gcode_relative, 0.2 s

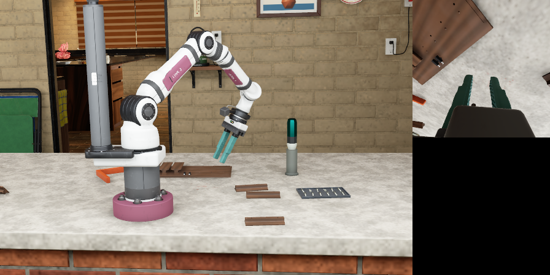R 341 -191 84, -10 43 -90, -70 -67 -24, 26. Camera -1460 -347 487, 98 11 -18, 11 -99 -2

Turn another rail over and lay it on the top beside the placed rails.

G91 G1 X-21.2 Y-22.3 Z-0.7 A2.5 B4.8 C-5.5 S25.6
